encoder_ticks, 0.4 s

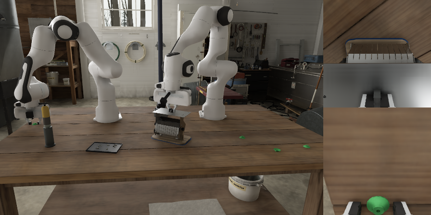R joints -42 32 -31 140 54 19 -121, 120 -799 12, 0 0 -100, 0 100 0, 42. L joints 25 6 20 142 -3 33 14, 396 19 158, 0 0 -100, -56 -83 0, 7. Camera 1491 -138 473, -96 9 -27, 9 100 1
1566,2410,1701,3643,2661,2268,669,42,2337,2111,2271,3660,2010,2421,2207,7

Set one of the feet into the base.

1566,2410,1701,3643,2661,2268,669,36,2337,2112,2271,3659,2011,2421,2206,0
